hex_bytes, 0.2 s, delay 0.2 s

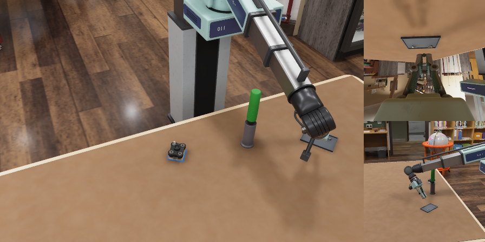R 450 802 858, 34 73 60, -86 -1 51, 8. Base. Camera 879, 0 66 75, 100 0 0

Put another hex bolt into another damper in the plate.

9618EB6C3821970810F14800800800
